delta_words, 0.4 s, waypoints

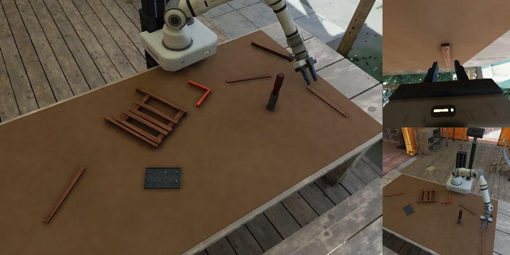R 626 1031 1131, 44 65 -63, 82 1 58, 40. Base. Camera 1849, 0 78 62, 100 -1 0

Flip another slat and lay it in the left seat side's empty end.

R down 9 tipaway 0 B500500500
